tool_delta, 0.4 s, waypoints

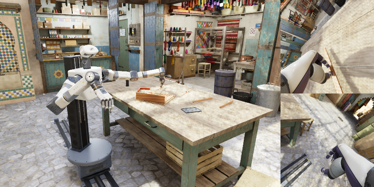R -202 426 1100, 0 100 0, 78 0 -63, 21, tips 15 22 125, 15 72 125, 7 43 75, -10 40 66, -21 39 59. L 250 558 2232, -24 96 12, -43 0 -90, 6, tips 16 -31 124, 16 -59 126, 6 -45 63, -10 -43 56, -22 -42 51. Base. Camera 609, 0 28 96, 100 1 0

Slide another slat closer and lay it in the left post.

R500500500500500500499t500500500i500500500m500500500r500500500l500500500 L496500486500500500494t501491498i501510497m500501500r500500500l500500500 B500500500
